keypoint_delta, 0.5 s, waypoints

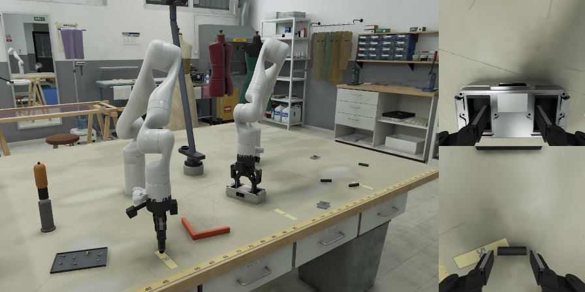R -180 560 962, 0 100 0, -24 0 97, 58. L 109 549 1356, 1 100 0, 80 -1 -60, 70. Camera 599, 0 27 96, 100 0 0

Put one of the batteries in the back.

R500505501500501498500501498
